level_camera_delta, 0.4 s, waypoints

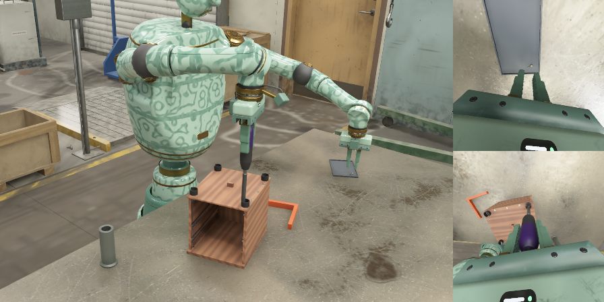R 64 454 1081, 0 100 0, -34 0 -94, 31. L 502 760 1646, 0 100 -1, 93 0 -36, 18. Base. Camera 809, 1 40 92, 100 -3 0

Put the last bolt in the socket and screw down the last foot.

R506470532500500500490 L505497499500441500500
